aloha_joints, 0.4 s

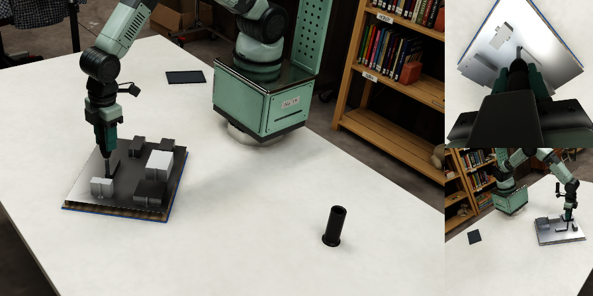R joints 1 49 6 87 -7 44 1, 548 4 917, -1 -1 -100, 14 -99 0, 33. Camera 1040 1032 1687, -54 -62 -57, -78 62 7
[0.010, 0.863, 0.111, 1.526, -0.121, 0.769, 0.013, 0.35]

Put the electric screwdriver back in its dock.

[0.018, 0.831, 0.122, 1.522, -0.111, 0.804, 0.003, 0.00]
